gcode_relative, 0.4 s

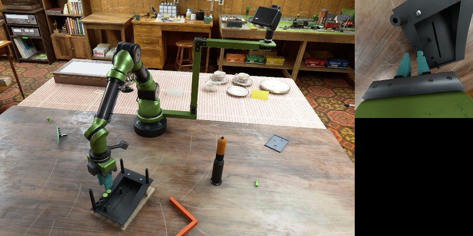R 448 -73 828, 1 0 -100, 55 83 0, 20. Camera 1036 231 1515, -83 -7 -55, -10 99 2

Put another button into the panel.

G91 G1 X-55.8 Y-56.8 Z12.1 A-3.2 B-4.3 C-14.6 S28.5
